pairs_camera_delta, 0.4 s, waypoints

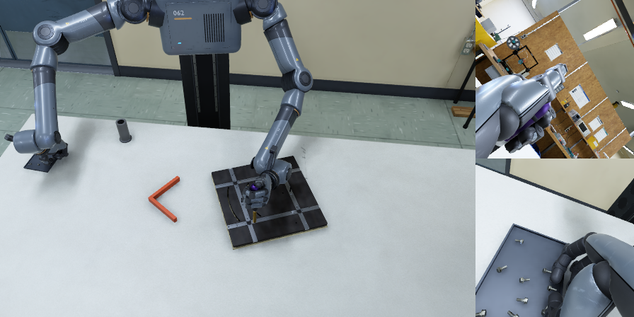R -682 4 1488, -23 66 72, 41 -60 68, 3, tips 17 33 107, 25 60 109, 6 43 75, -13 41 66. L -2 96 1152, -92 8 -38, -36 -53 77, 0, tips 70 -93 79, 25 -47 84, 6 -37 74, -13 -38 73. Base. Camera 1087, 0 -69 -73

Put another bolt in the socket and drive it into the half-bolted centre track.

R: position x=+1 y=+2 z=+1 rotation rx=+0.1 ry=-0.1 rz=+0.0 thumb thumb_x=+0 thumb_y=+0 thumb_z=+0 index index_x=+0 index_y=+0 index_z=+0 middle middle_x=+0 middle_y=+0 middle_z=+0 ring ring_x=+0 ring_y=+0 ring_z=-1 | L: position x=+2 y=+5 z=+5 rotation rx=+0.9 ry=-0.5 rz=+0.2 thumb thumb_x=-3 thumb_y=-2 thumb_z=+0 index index_x=+0 index_y=+1 index_z=-3 middle middle_x=+0 middle_y=-1 middle_z=-4 ring ring_x=+0 ring_y=+0 ring_z=-4 | base forward=+0 left=+0 turn_left=+0.0
